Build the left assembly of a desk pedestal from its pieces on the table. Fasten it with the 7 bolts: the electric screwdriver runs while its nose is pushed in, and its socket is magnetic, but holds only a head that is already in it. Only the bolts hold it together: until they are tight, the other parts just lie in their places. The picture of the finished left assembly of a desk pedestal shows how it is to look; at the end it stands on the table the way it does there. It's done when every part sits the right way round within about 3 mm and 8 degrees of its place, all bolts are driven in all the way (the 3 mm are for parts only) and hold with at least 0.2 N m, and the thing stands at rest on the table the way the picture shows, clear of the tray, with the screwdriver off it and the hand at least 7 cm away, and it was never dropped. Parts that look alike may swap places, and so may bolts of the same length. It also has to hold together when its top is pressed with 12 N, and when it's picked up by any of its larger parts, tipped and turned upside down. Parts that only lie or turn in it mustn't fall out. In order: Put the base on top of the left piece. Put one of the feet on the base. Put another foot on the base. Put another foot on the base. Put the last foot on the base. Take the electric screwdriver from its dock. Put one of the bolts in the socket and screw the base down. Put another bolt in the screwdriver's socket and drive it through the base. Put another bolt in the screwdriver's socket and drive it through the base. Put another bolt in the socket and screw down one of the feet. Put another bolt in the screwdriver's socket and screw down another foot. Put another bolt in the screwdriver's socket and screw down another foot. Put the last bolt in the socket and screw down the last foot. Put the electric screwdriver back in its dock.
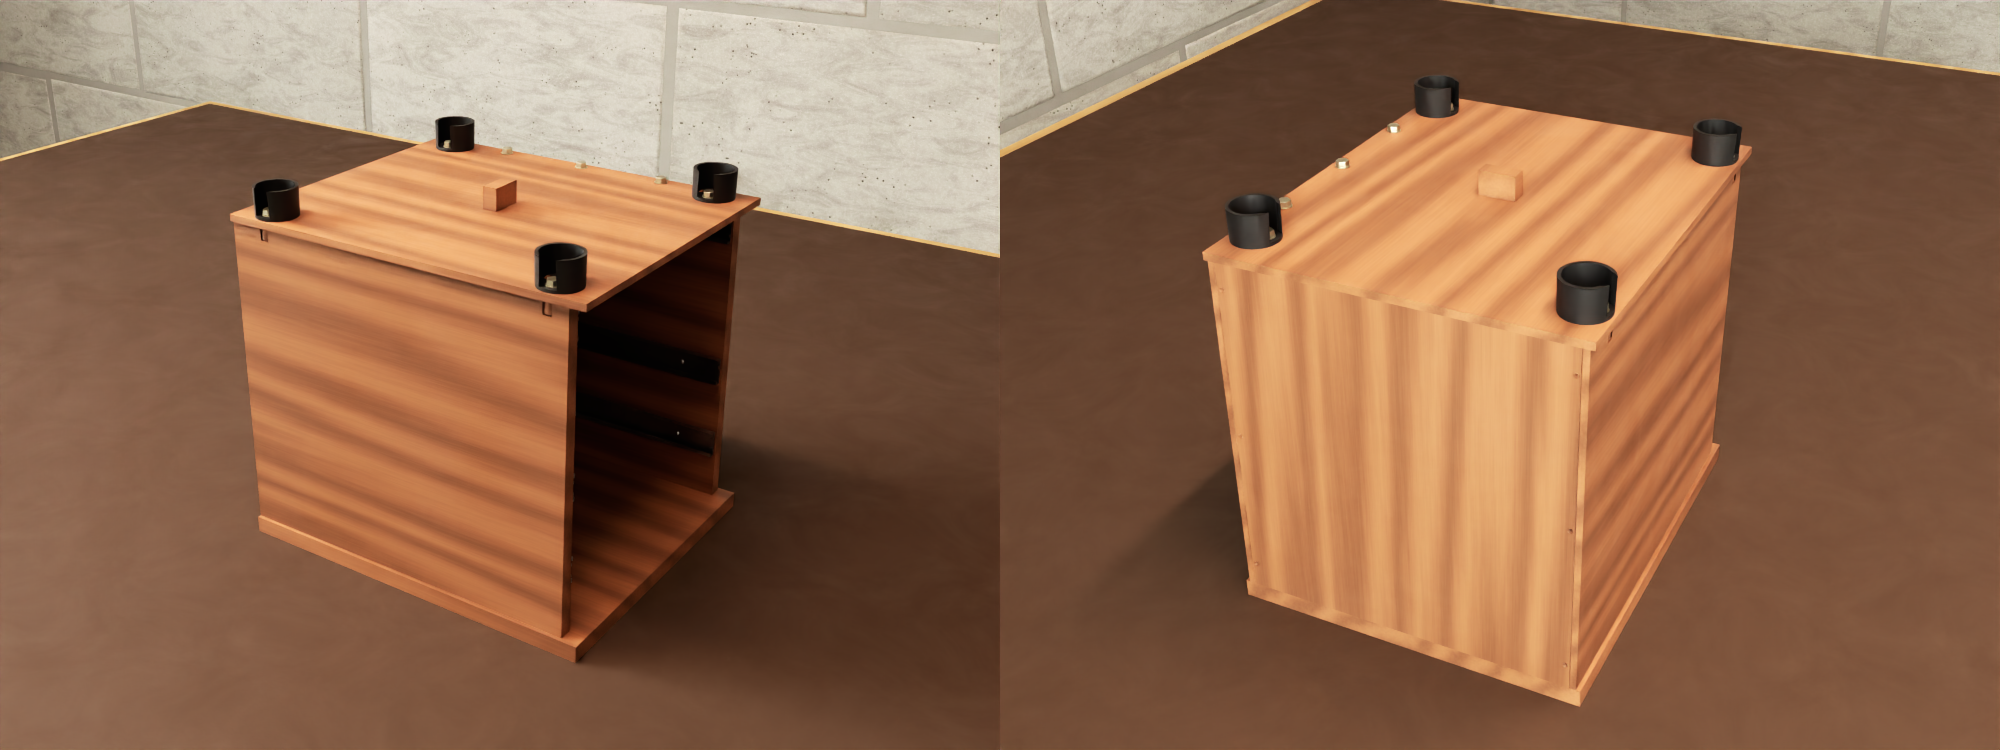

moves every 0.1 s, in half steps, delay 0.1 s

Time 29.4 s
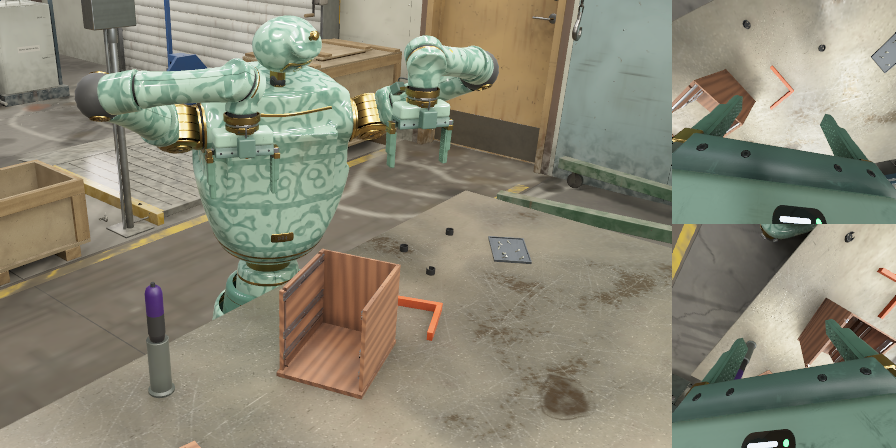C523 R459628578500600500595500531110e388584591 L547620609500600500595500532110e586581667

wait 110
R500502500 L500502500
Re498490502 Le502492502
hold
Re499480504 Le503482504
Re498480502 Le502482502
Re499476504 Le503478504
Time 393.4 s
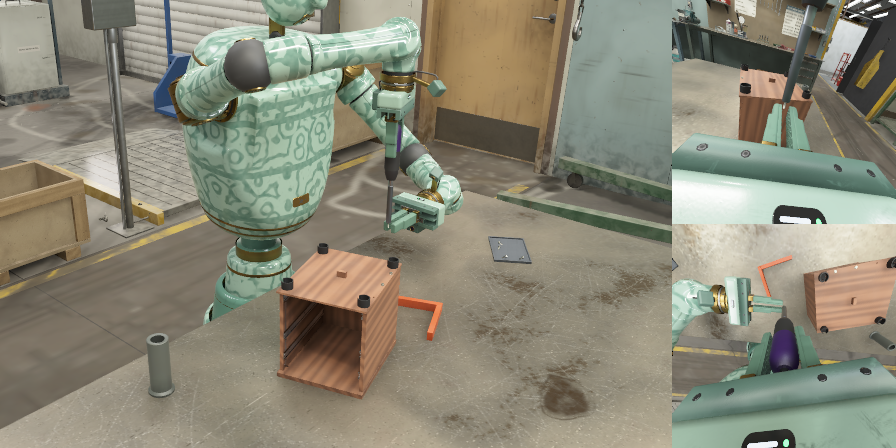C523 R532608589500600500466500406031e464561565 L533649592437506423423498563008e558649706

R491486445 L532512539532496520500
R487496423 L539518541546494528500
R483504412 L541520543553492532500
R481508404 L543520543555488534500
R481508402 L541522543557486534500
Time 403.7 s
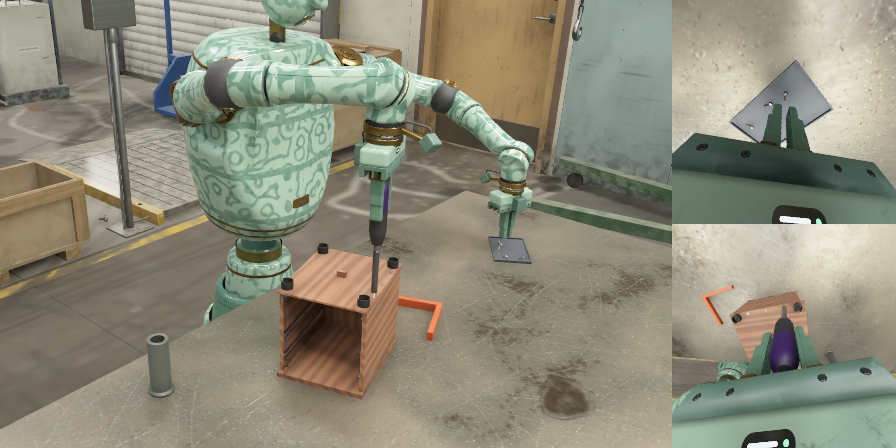C523 R522617529500600500465500406031e456569558 L620695684500600499586501550008e579614739

R494496501
R498498498
R504498497
R502500502
R498502502500500500500
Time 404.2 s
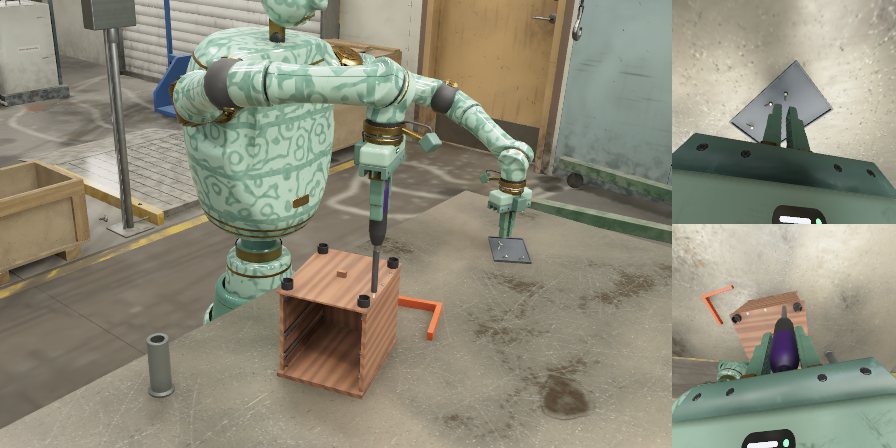C523 R522616529500600500466500406031e456569559 L620695684500600499586501550008e579614739

R496502503
R498502502 L498498500
R498502502
R498502500
R498504500
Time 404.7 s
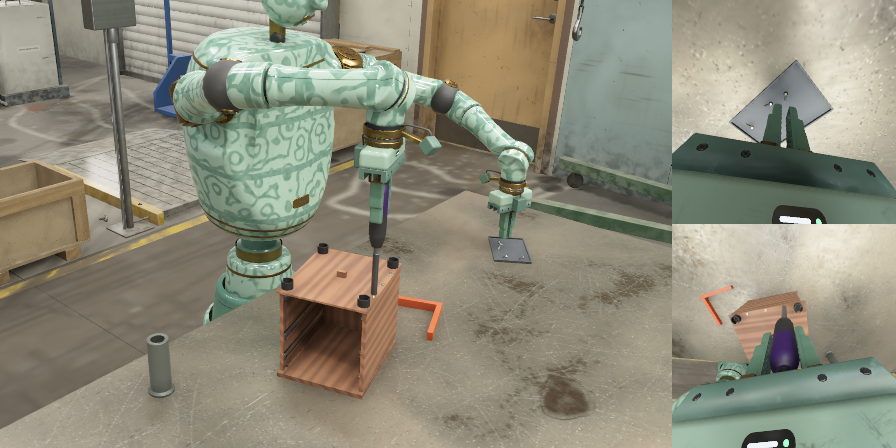C523 R522618529500600500465500406031e456569558 L620695684500600499586501550008e579614739

R498504500
R498508502
R500510500
R500510500
R498496500
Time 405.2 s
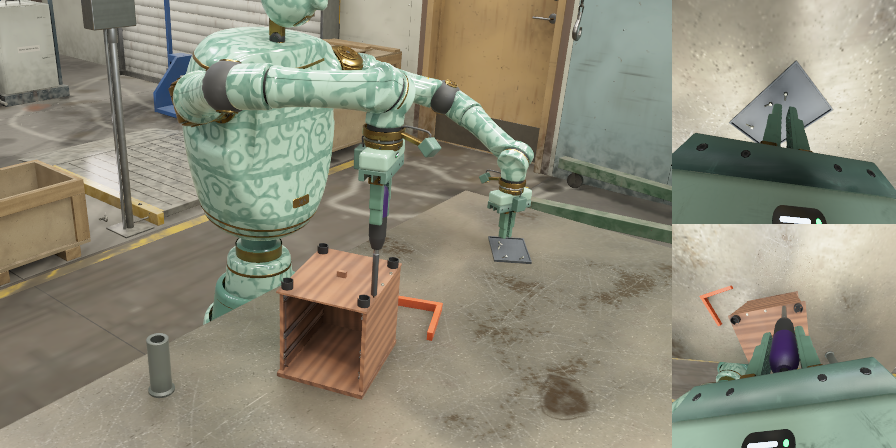C523 R522619529500600500465500406031e456570558 L619695684500600499586501550008e579614739

R498496500
hold
hold
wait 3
R498502502
R498504502
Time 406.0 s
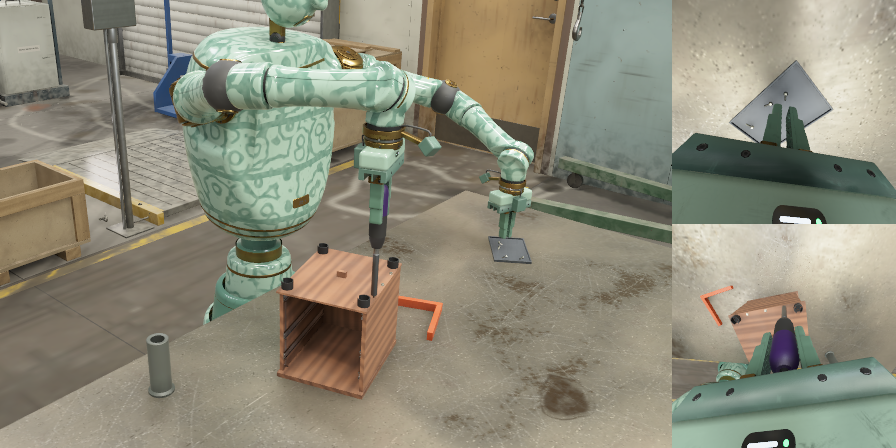C523 R522618529500600500465500406031e456570558 L620695684500600499586501550008e579614739

R498506500
hold
R500506500
hold
R498506502
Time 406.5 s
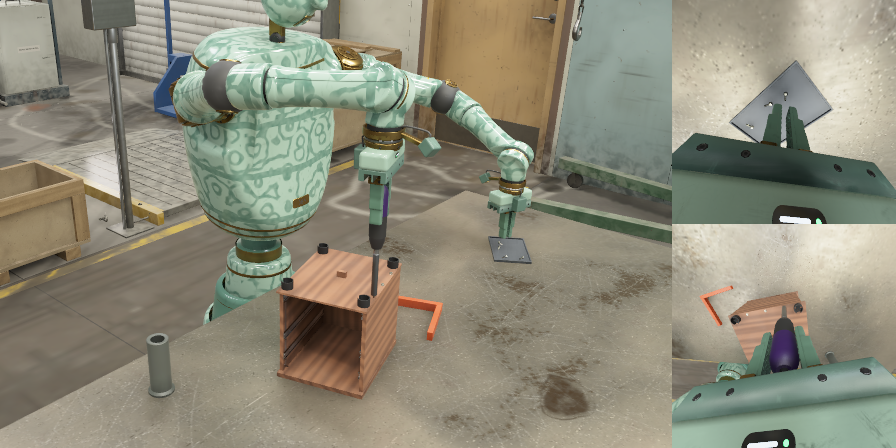C523 R522618529500600500466500406031e456570558 L619695684500600499586501550008e579614739

R498508500
hold
hold
hold
hold
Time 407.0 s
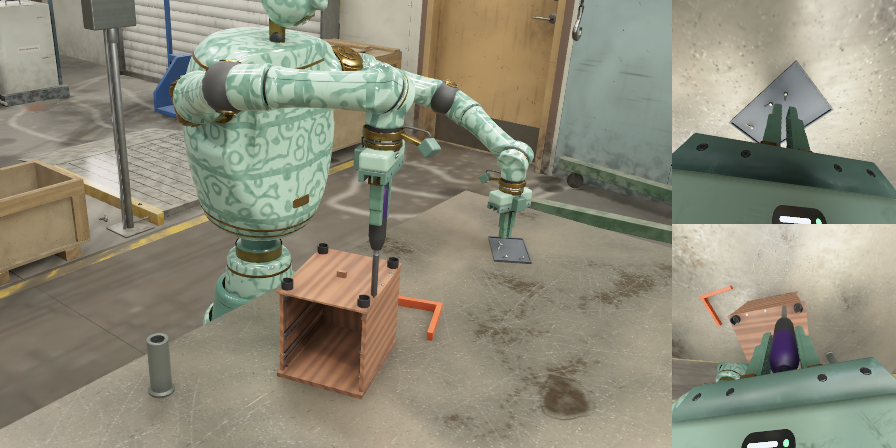C523 R522619529500600500466500406031e456570558 L619695684500600499586501550008e579614739

R498508500
hold
hold
hold
R500508500
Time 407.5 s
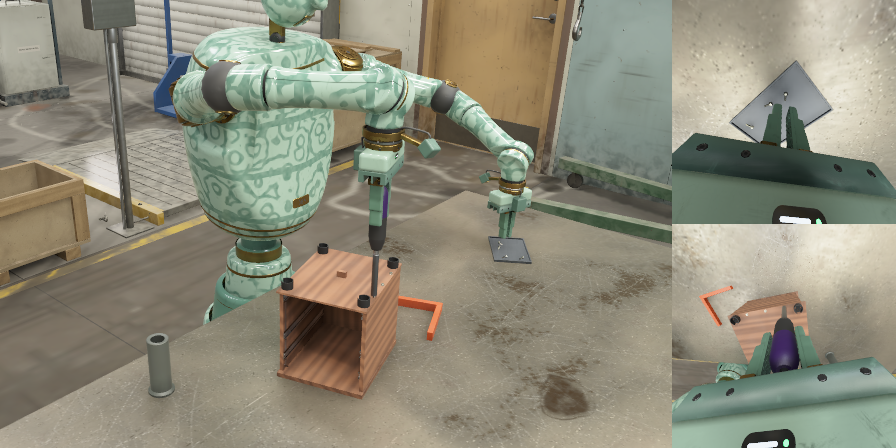C523 R522619529500600499466500406031e455570558 L619695684500600499586501550008e579614739

hold
hold
hold
R498508500
hold
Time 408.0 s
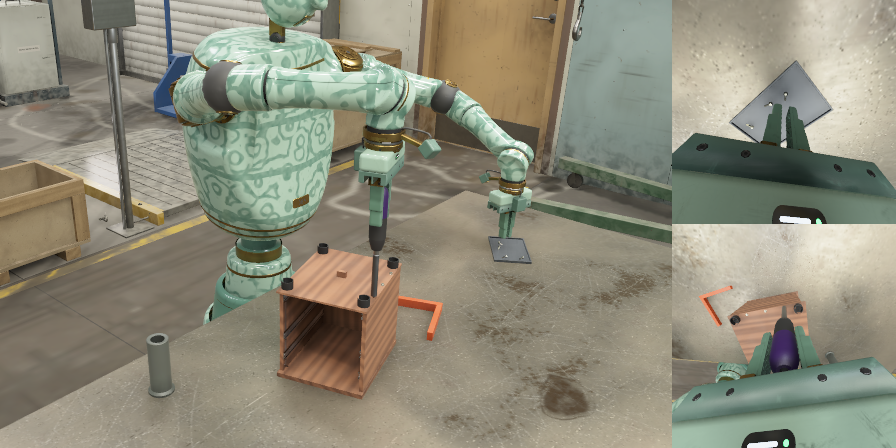C523 R522619529500600499466500406031e456570558 L619695684500600499586501550008e579614739

hold
hold
R500508500
hold
hold
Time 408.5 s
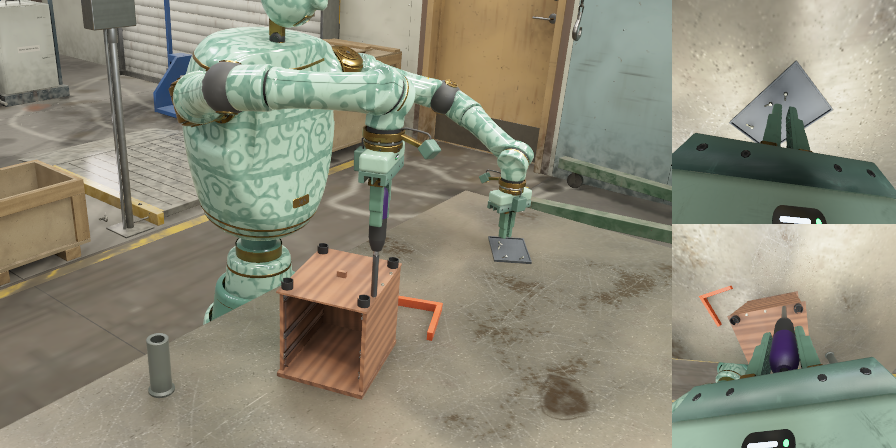C523 R522619529500600499466500406031e456570558 L619695684500600499586501550008e579614739

R498508500
hold
R498508500
hold
hold
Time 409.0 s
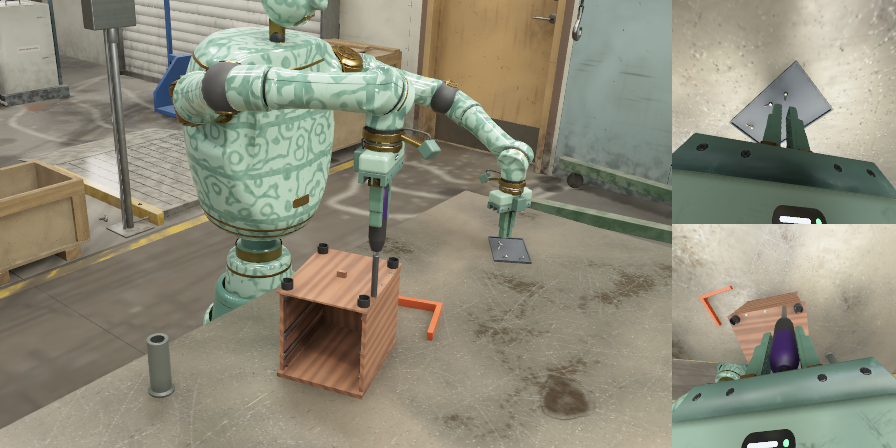C523 R522619529500600499466499406031e455570558 L619695684500600499586501550008e579614739

R500508500
hold
hold
R498510500
R498508500
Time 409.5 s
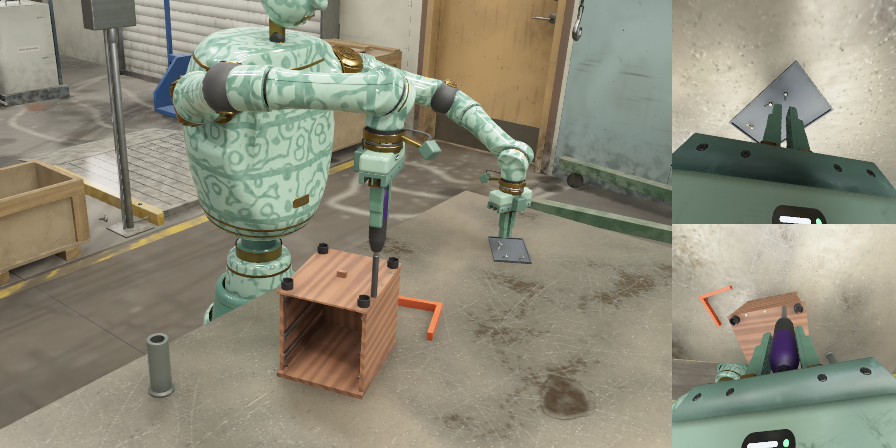C523 R522620529500600499466499406031e456570558 L619695684500600499586501550008e579614739

hold
hold
hold
R500510500
hold
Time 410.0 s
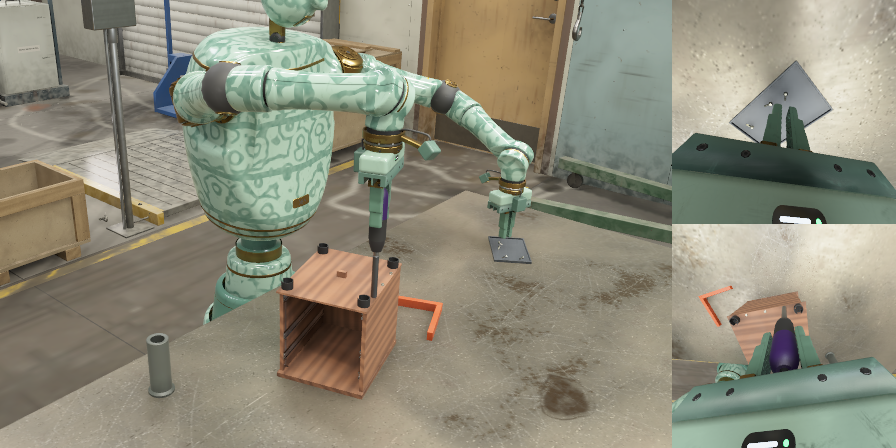C523 R522620529500600499466499406031e455571558 L619695684500600499586501550008e579614739

R498508500
hold
hold
hold
hold
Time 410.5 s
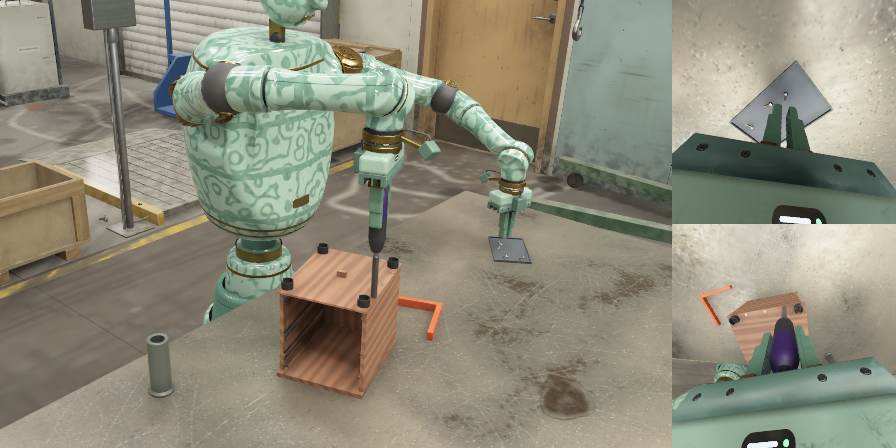C523 R522620529500600499466499406031e455571557 L619695684500600499586501550008e579614739

R500508500
hold
hold
hold
hold
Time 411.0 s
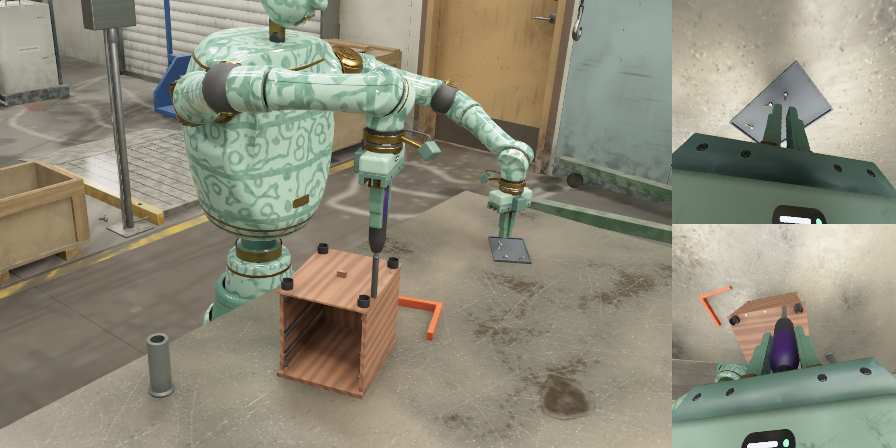C523 R522620529500600499466499406031e456571558 L619695684500600499586501550008e579614739

hold
hold
hold
hold
hold
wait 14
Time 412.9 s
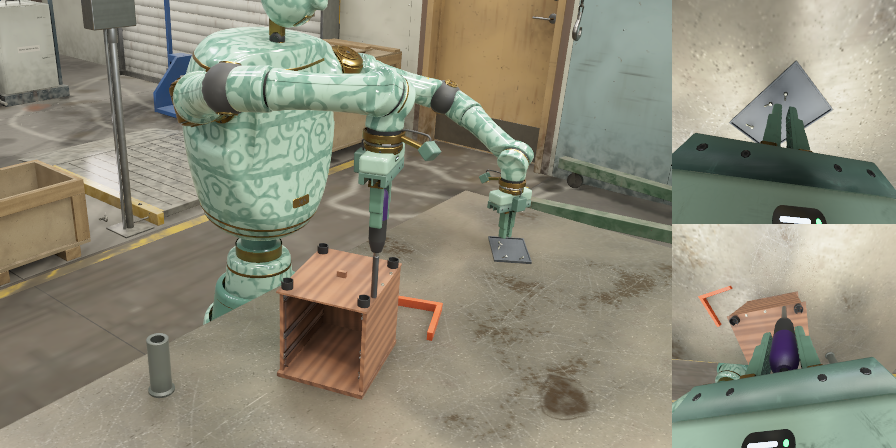C523 R522620529500600499466499406031e456571558 L619695684500600499586501550008e579614739

hold
hold
hold
hold
hold
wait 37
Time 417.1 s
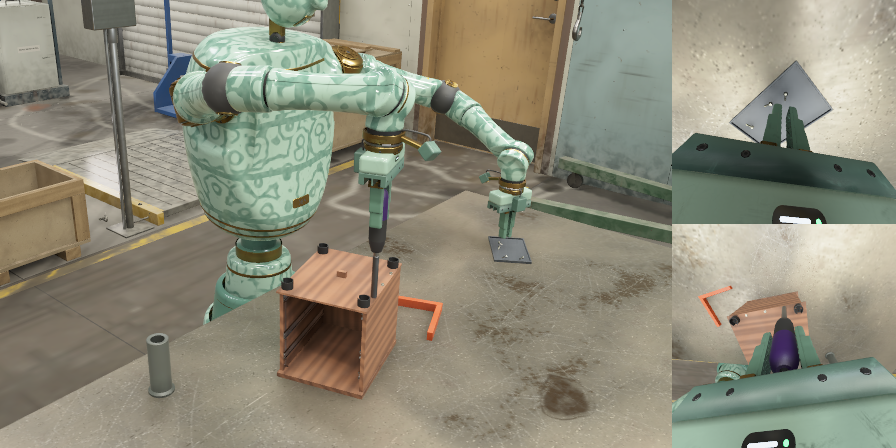C523 R522620529500600499466499406031e456571558 L619695684500600499586501550008e579614739

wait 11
L500502500
R498506502 L498506500500498500500
R498502502 L498512500500496500500
R498500500 L498518502500496500500
R498498500 L499522504500496500500
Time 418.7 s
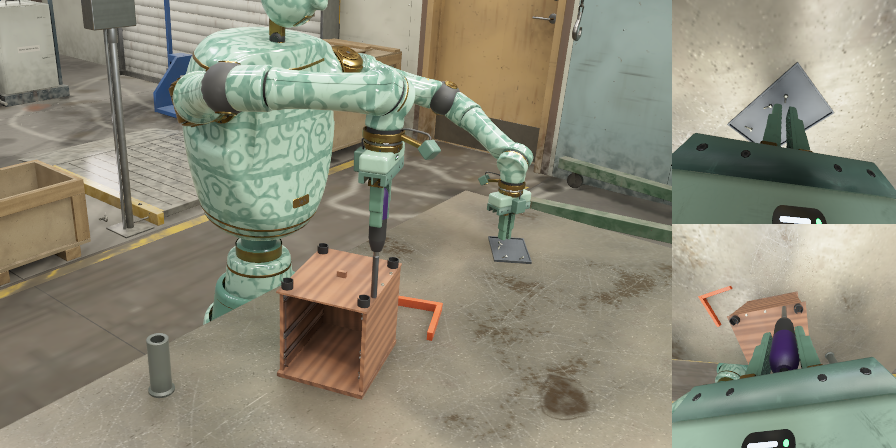C523 R522619529500600499466499406031e455570558 L619697685500600499585501552008e579615739

R498496500 L497522505500496500500
R498496500 L496518503
R498492500 L498512502
R500488502 L500506502
R500484502
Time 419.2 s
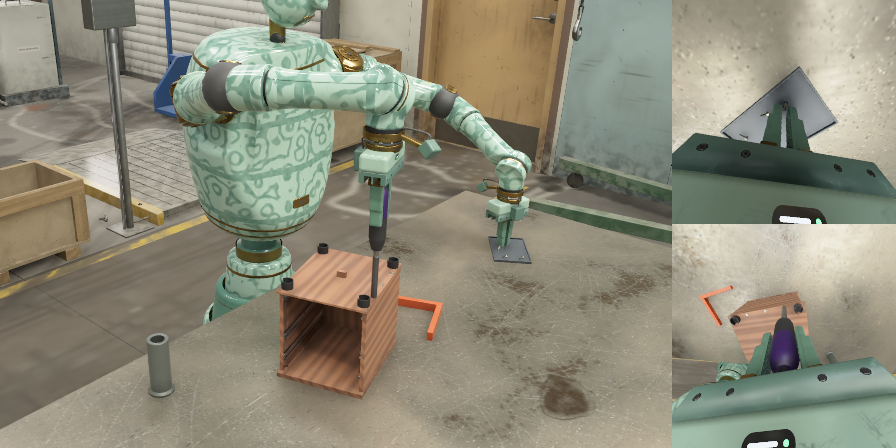C523 R522619529500600500465500406031e455570558 L619702685500600499584501554008e579617738

R501482506 L498500500500500500492
R501478514 L498500500
R502474532
R505470556
R507470580
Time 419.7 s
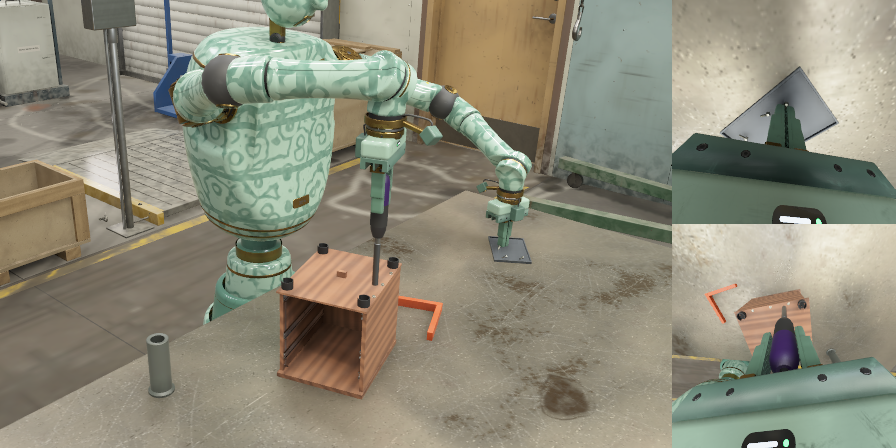C523 R522614534500600500465500406031e455567559 L619702685500600500584501554002e578617738

R511474598
R512476606
R513476610
R511476610
R511476608
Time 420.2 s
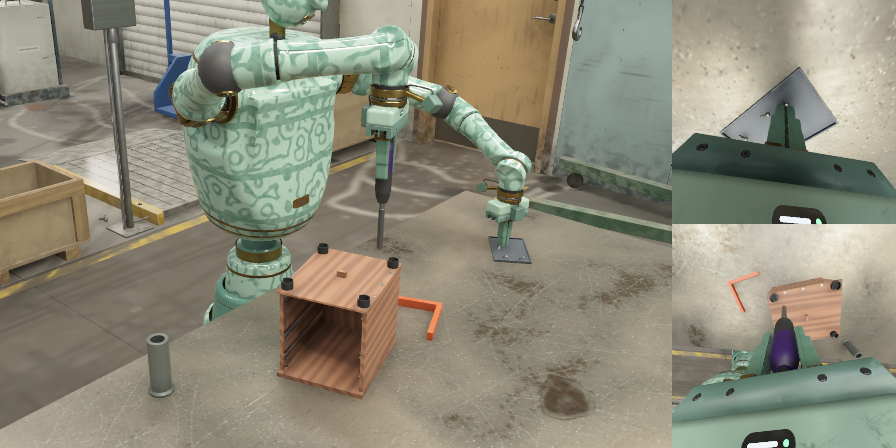C523 R526607560500600499465499406031e454562560 L619702685499600500584501554002e578617738

R508478606
R506482595
R505486577
R505490556
R503492536
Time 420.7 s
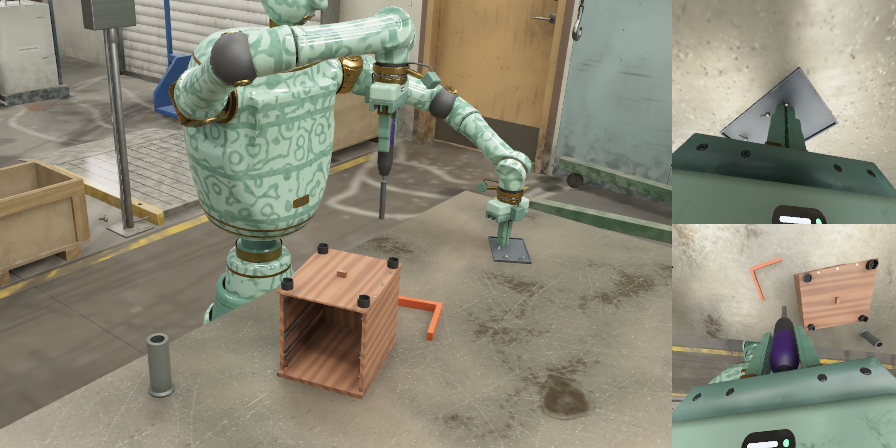C523 R528603584500600499466499406031e459559564 L619702685500600499584501554002e578617738

hold
hold
hold
R498498500
hold
hold
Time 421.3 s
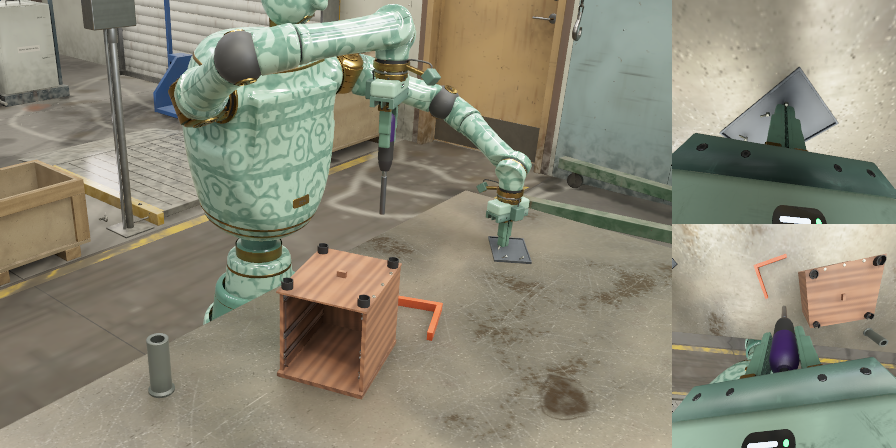C523 R528603587500600500465500406031e460558565 L619702685500600499584501554002e578617738

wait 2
L500496500500500500508
L500492502
L498482500498502500500
L495474495498506500500
L489468486496514503508
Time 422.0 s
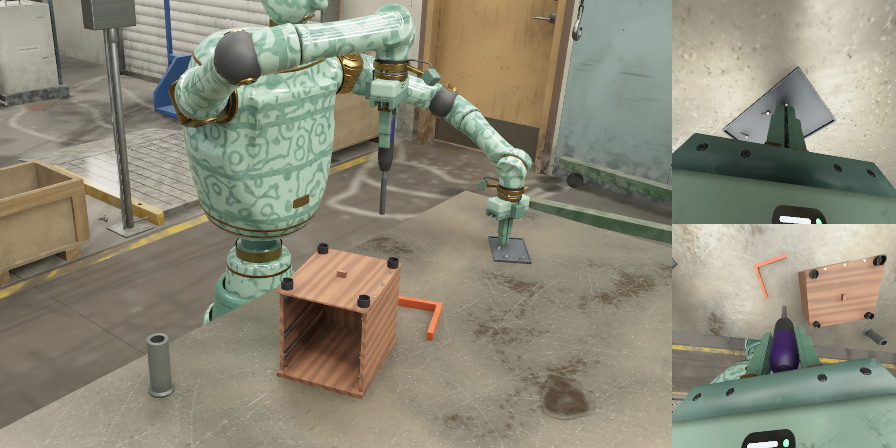C523 R528603587500600500466500406031e460558565 L619700685499600499585501553002e579617738

L479466478491528506500
L470470469487542507500
L464474460483554507500
L458478453479560508500
L452478452475564507500
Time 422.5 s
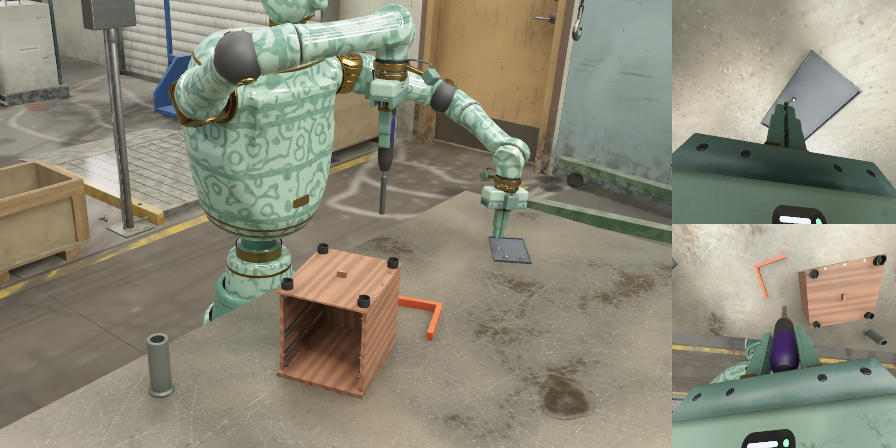C523 R528603587500600500466500406031e460558565 L612692677492599490598509520003e579614740

L450478455474564505500
L453476456472564503500
L454478454472562501500
L457478455469562500500
L459476455469560496500
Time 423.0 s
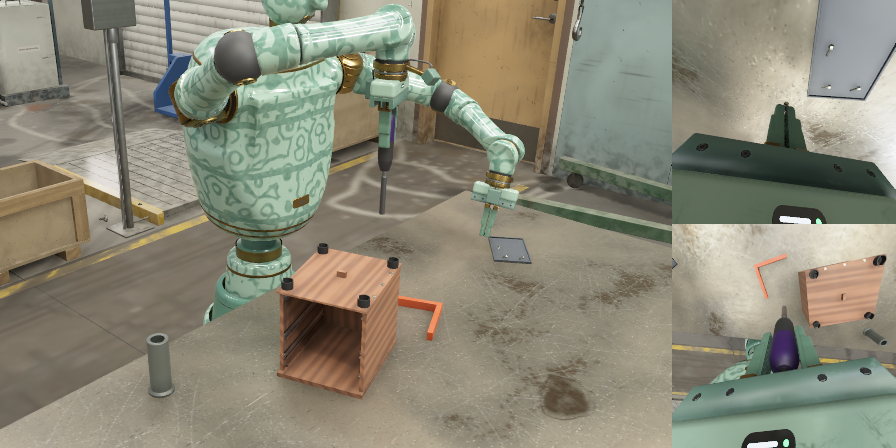C523 R528603587500600500466500406031e460558565 L600686665479594474591509460003e579614741

L459476455466560494500
L456476453464558493500
L456476453464558491500
L456476453461556489500
L456476451459554488500
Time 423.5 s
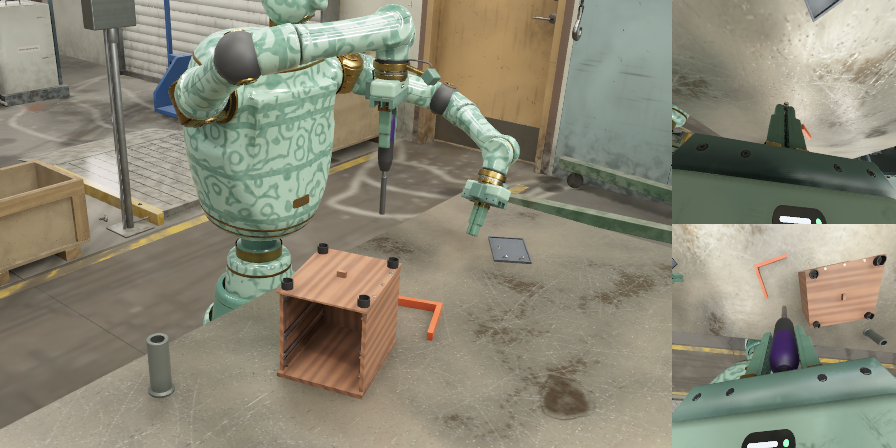C523 R528603587500600500466500406031e460558565 L589680653467586460557484420003e579615740

L454476454459554486500
L455476456458552484500
L455478456456550482500
L457476455456548482500
L457474455453546481500
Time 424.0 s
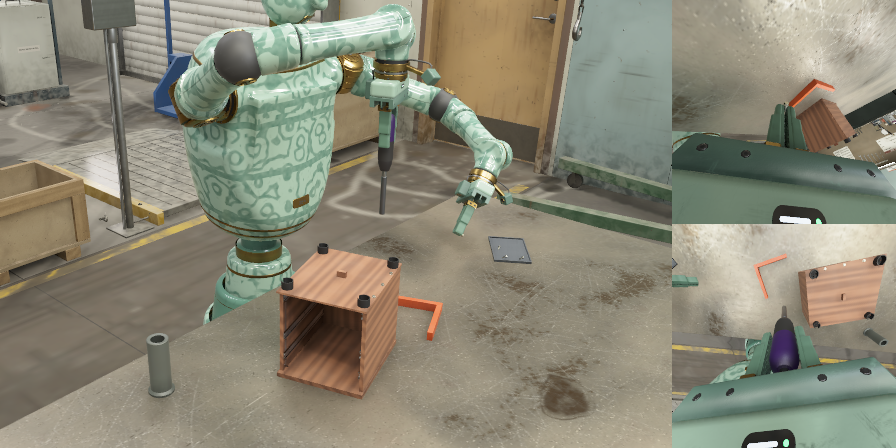C523 R528603587500600500466500406031e460558565 L577674640457573447511446417003e578619737

L459472455453544479500
L457474455450542475500
L457474455450540475500
L457474455448538473500
L459474457448536471500
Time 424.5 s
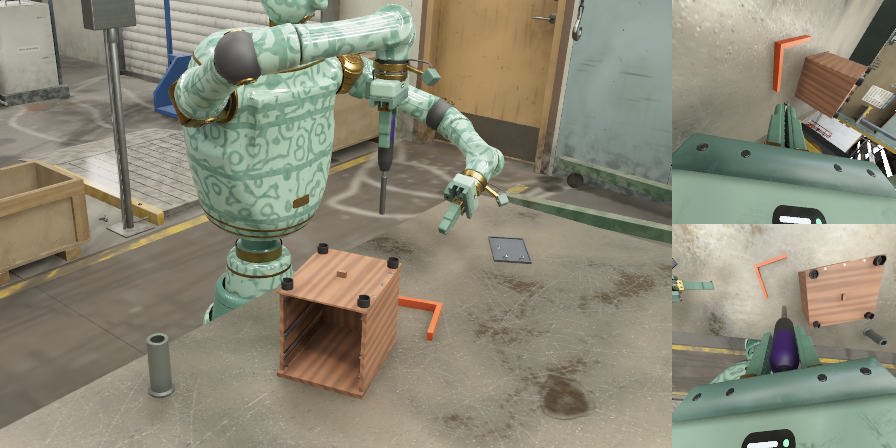C523 R528603587500600500466500406031e460558565 L566668628448558437469419451003e576625733

L457476457448534471500
L457474457448532471500
L457474457445528470500
L457474455443526468500
L457472455443524468500
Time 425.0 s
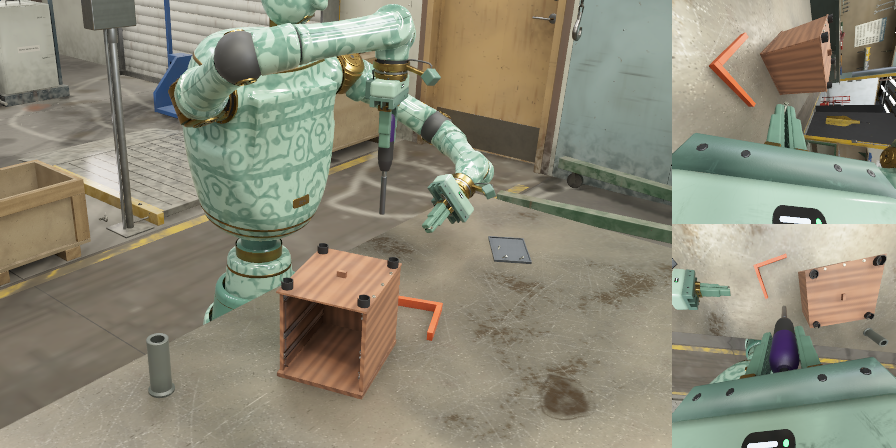C523 R528603587500600500466500406031e460558565 L555661616442540429439421506003e573633727

L457472457445522468500
L457472457445518466500
L459472455443516466500
L459472457443514466500
L457474457443512466500
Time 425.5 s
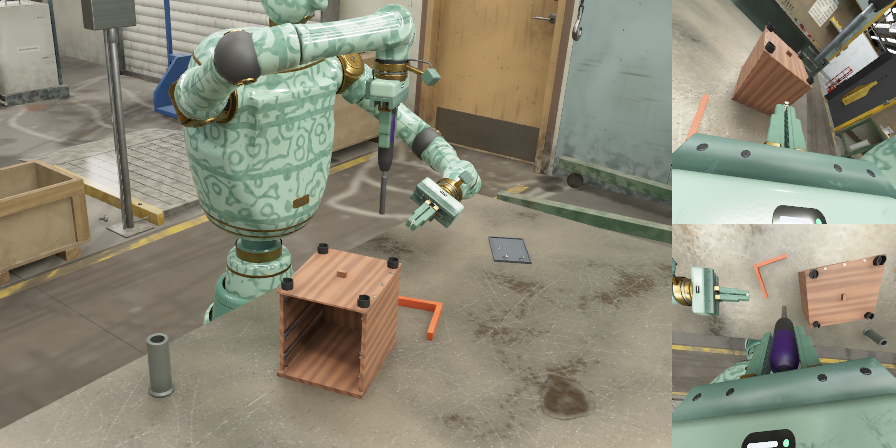C523 R528603587500600500466500406031e460558565 L544654604438520424425458551003e567642719

L459478459449508469500
L459482459459504475500
L462488463472502483500
L467494466484502491500
L474498472493500495500
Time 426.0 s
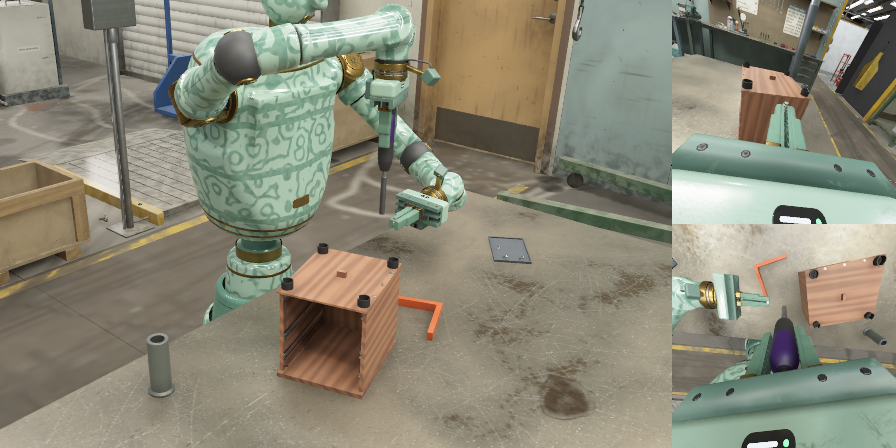C523 R528603587500600500466500406031e460558565 L534649593436506423423498564003e559649709

L484500481498500498500
L490502490
L495500497
hold
hold
hold
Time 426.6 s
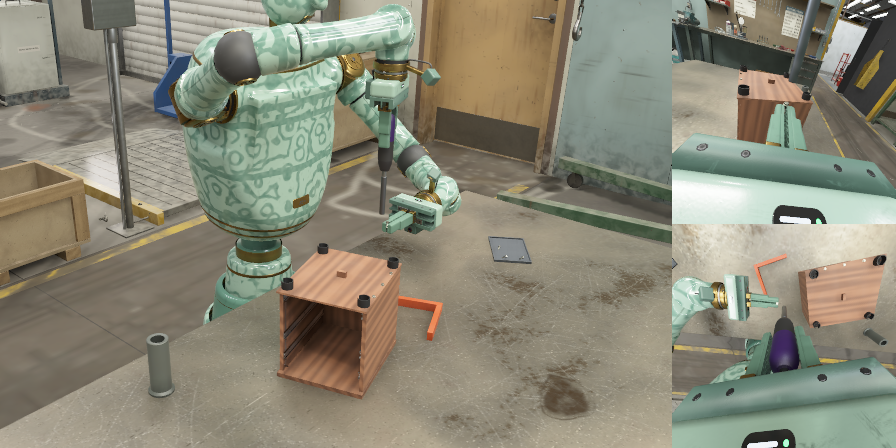C523 R528603587500600500466500406031e460558565 L531649590436505423423500564003e557650704

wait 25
R500498502
R503500504
R505504507
R511510512
R511514514
R511516512
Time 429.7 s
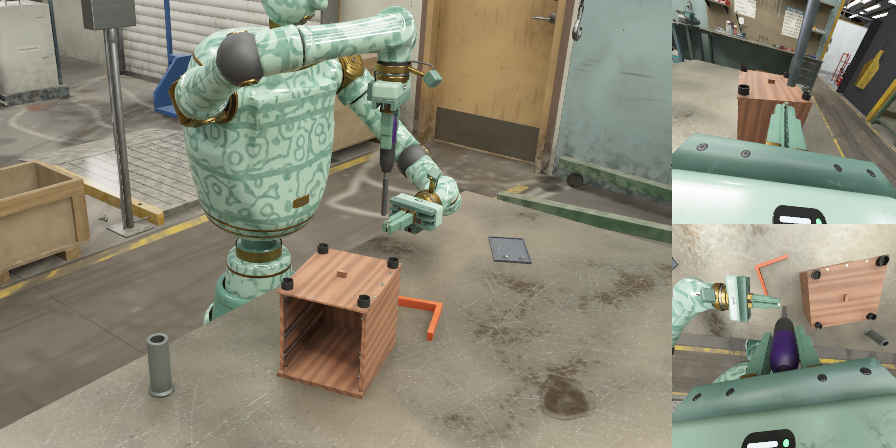C523 R529604588500600500465500406031e462559565 L531649590436505423423500564003e557650704

R506514509
R503512507
R501512506
R500510502
R498510500
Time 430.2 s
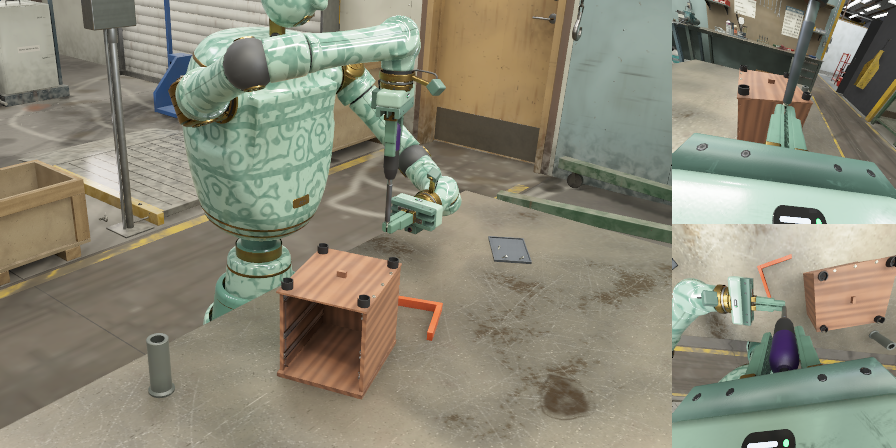C523 R531608590500600500465500406031e464561565 L531649590436505423423499564003e557650704

R498508500
R498508502 L498496500500500500508
hold
R500506500
hold
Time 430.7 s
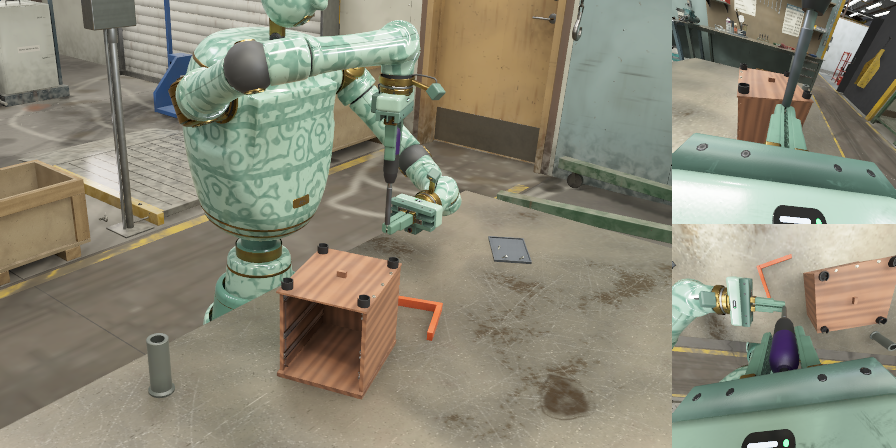C523 R531610590500600499465499406031e464562565 L531650590436506423423499564003e557650704

hold
R498504502
R498502502
R498500500
R498498500
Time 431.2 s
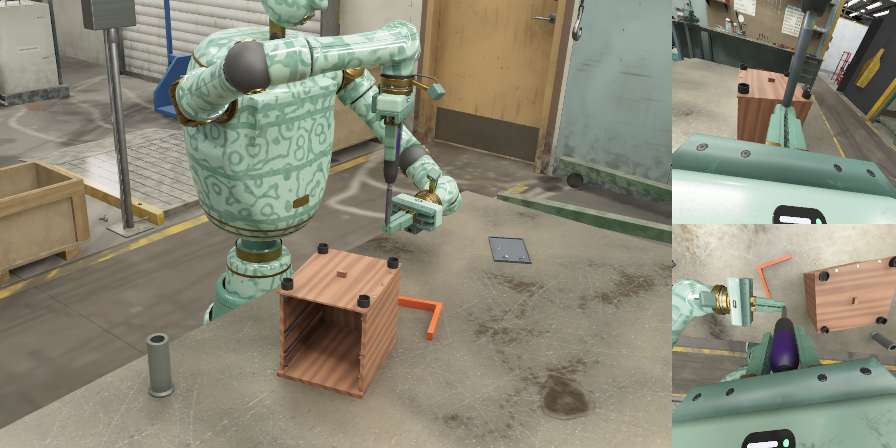C523 R531610590500600500466500406031e464562565 L531650590436506423423499564003e557650704

R498498500
R498498502
hold
hold
hold
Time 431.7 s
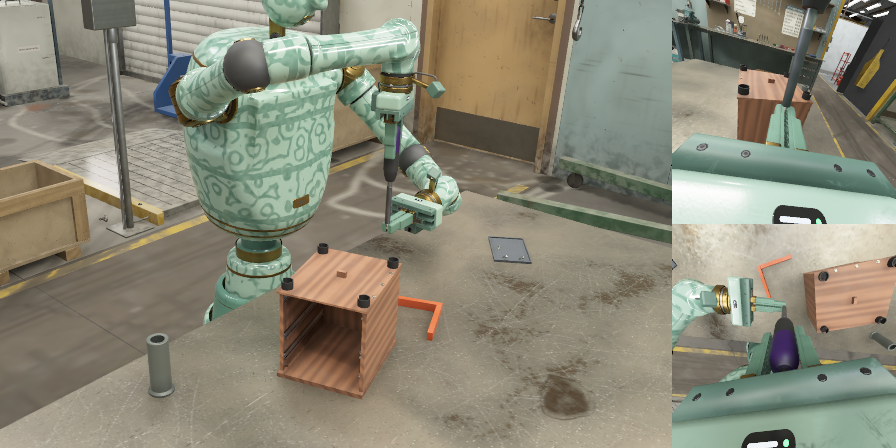C523 R531609590500600499466500406031e464562565 L531649590436505423423499564003e557650704

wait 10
L500498502498500500515
L500498502498500500507
L498498500
hold
hold
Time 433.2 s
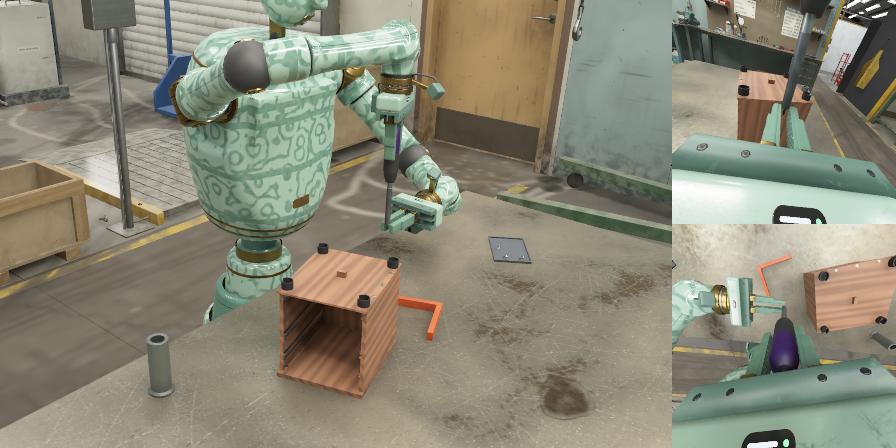C523 R531610590500600499465499406031e464562565 L531649590436505423423500564010e557650704

hold
R500494500 L501500504
R500490502 L503500506
R496486499 L511500512502500502500
R487480494 L519502523507500503500
R471482485 L529508533517498505500
